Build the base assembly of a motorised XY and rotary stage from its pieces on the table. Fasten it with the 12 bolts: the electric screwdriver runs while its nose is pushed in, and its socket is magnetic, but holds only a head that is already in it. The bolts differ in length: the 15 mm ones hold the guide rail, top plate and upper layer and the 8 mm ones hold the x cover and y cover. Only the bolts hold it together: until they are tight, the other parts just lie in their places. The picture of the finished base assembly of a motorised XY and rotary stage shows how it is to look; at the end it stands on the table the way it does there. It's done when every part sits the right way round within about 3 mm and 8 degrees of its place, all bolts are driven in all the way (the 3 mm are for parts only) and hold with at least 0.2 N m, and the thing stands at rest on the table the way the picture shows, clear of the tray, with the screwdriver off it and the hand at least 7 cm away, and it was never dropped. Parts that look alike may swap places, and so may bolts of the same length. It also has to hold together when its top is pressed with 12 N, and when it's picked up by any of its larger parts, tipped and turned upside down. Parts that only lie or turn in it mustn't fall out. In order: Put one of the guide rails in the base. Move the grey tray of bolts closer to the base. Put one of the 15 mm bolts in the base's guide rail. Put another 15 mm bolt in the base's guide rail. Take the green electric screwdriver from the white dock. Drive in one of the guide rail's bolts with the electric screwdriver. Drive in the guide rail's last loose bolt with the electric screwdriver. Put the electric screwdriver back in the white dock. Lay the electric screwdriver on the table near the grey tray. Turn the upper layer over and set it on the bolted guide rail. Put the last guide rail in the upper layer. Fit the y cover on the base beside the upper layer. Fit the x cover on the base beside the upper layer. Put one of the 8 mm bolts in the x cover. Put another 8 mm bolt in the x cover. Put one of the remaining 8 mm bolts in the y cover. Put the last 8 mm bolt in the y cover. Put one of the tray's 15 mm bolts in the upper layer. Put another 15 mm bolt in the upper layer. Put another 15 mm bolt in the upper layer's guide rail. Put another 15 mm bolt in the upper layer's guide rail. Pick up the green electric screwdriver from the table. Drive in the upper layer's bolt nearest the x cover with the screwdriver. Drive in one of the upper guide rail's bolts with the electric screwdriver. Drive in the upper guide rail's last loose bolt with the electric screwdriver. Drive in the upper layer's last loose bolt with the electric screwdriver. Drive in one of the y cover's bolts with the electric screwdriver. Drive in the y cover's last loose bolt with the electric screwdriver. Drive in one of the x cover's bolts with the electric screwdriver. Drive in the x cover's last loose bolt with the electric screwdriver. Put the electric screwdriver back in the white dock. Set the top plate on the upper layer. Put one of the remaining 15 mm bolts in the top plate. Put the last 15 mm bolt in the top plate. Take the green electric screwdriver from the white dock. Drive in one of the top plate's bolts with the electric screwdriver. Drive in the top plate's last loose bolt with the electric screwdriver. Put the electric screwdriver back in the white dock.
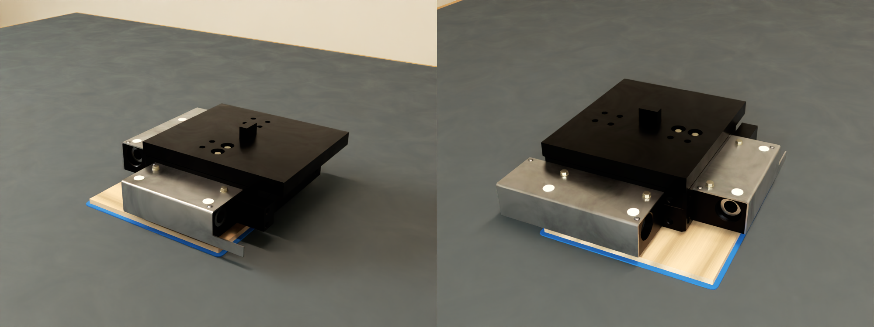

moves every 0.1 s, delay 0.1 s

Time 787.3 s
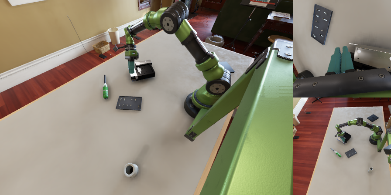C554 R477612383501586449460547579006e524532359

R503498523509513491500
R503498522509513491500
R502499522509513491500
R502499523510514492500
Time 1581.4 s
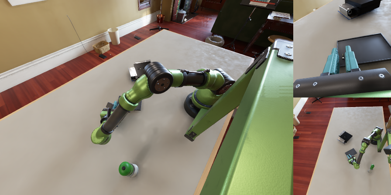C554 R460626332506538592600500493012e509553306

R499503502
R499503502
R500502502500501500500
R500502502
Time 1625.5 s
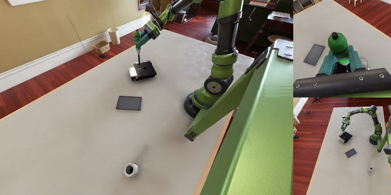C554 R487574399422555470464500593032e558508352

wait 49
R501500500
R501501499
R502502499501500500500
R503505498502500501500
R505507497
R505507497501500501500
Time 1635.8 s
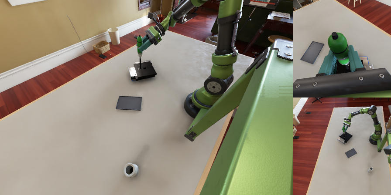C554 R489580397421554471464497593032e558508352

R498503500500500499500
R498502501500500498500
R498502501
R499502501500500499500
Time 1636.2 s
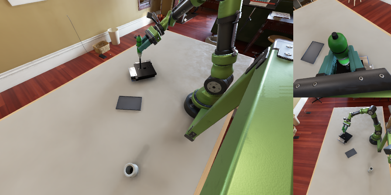C554 R489580398422555471464498593032e558508353

R499502500
hold
hold
hold
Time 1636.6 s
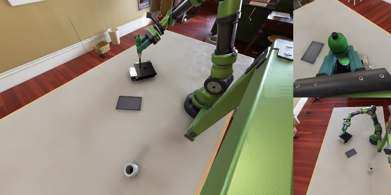C554 R488580398422555471464498593032e557509353

hold
R500502500
hold
hold
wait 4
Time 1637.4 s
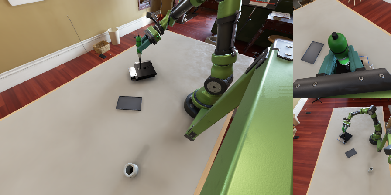C554 R488580398422555471464498593032e557509353

hold
hold
R500501500
hold
R500502500
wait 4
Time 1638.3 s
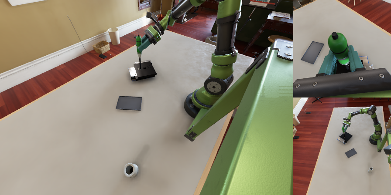C554 R488580398422555471464498593032e557509353

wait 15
R500501500
hold
R500502500
hold
hold
hold
hold
hold
hold
hold
hold
hold
hold
hold
hold
hold
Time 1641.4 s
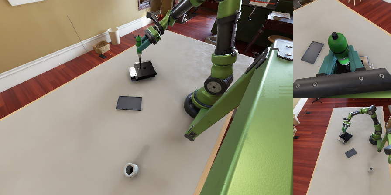C554 R488580398422555471464498593032e557509353

hold
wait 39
R500501500
R500499500
R500496500
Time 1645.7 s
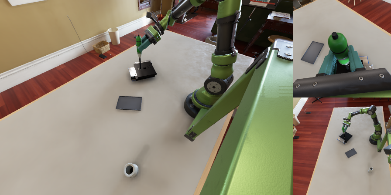C554 R488580398422555471464498593032e557509353

R500491500
R499487500
R498486501
R498488501
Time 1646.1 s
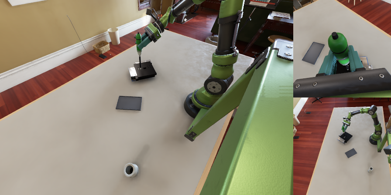C554 R488576398422556471464498593032e558508351

R498491501
R498494501
hold
hold
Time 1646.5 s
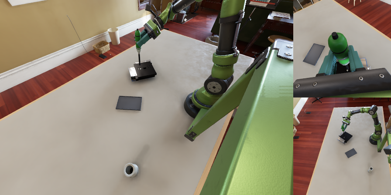C554 R487573398422556471464498593032e559507351

hold
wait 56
R501501500
R502503500500500501500
R503506500499500501500
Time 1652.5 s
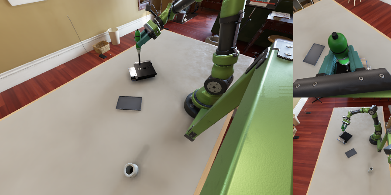C554 R487574398422556471464498593032e559507351

R503508499499500501500
R503509499
R503508499500500501500
R502506500
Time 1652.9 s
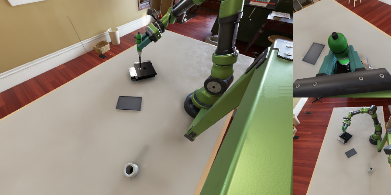C554 R489577398421554471464498593032e558508352

R501504500
R500503500
hold
hold
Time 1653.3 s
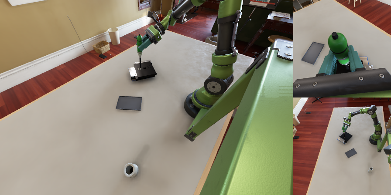C554 R489579398421554471464498593032e558508353

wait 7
R500500500
R500501500
R500502500
R500502500
R501502500
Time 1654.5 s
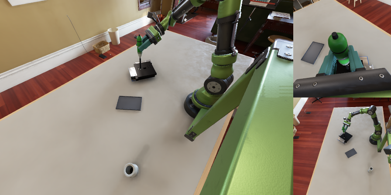C554 R489580398421554470464498593032e558509353

hold
R500502500
hold
hold
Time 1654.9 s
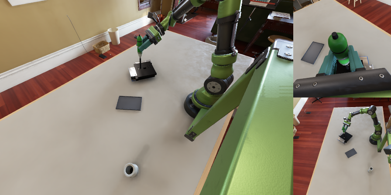C554 R489580398421554470464498593032e558509353

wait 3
R500503500
R500504500
R500504500
R500504500
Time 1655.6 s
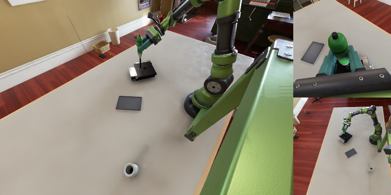C554 R489580398421554470464498593032e558509353

hold
R500504499
R499504498
hold
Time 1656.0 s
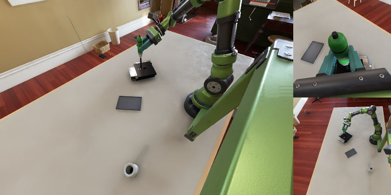C554 R489581398421554470464499593031e558509353

R499504501
R500505500
R500504501500499499500
R499504501
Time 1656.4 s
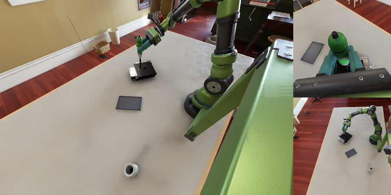C554 R489581398421553470463499593031e557509354

R499504501500500498500
hold
R500505501
R500505500500500499500
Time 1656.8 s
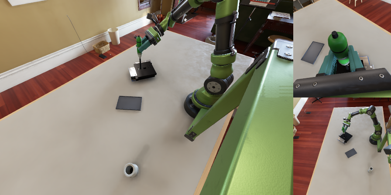C554 R488582398422554469463500593031e557509354

R500505500
hold
R501505500
hold
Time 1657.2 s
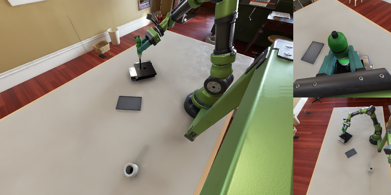C554 R488582399422554469463500593031e556510355

hold
R500505500
hold
R500505500
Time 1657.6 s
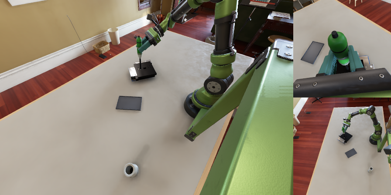C554 R488582399421554469463500593031e556510355

hold
R501505499
hold
R500506500
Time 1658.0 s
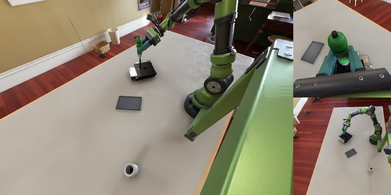C554 R488583399421554469463500593031e556510355

hold
hold
hold
hold
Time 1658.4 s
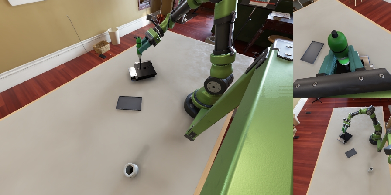C554 R488583399422554469463500593031e556510355

R501505499
hold
hold
R500505500
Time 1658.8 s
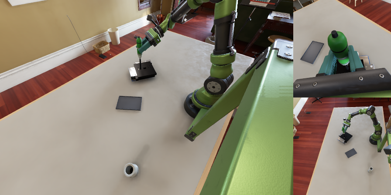C554 R488583399421554469463500593031e556510355

hold
hold
R501505500
hold
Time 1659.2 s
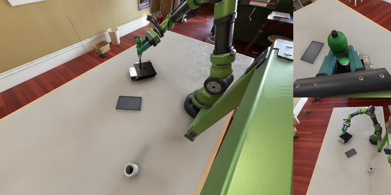C554 R488583399422554469463500593031e556510355

hold
R500505499
hold
R500505500
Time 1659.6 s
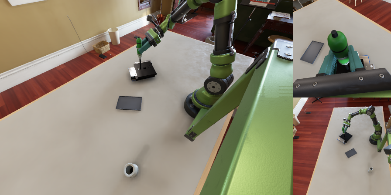C554 R488584399422554469463500593031e556510355

hold
R501505500
hold
R501506500
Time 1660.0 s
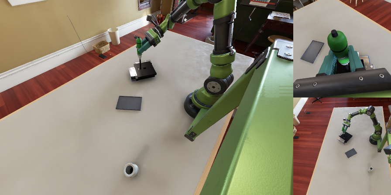C554 R488584399422554469463500593031e556510356

hold
hold
hold
R500506500
